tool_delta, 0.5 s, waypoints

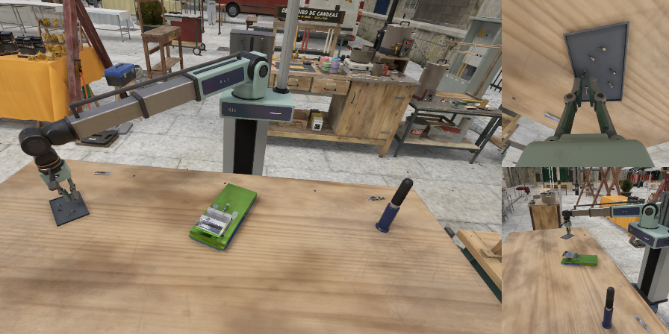R -587 642 676, 11 99 7, -82 13 -55, 11. Base. Camera 686, 4 57 82, 100 -8 0

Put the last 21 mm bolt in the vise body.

R476501522500499501500
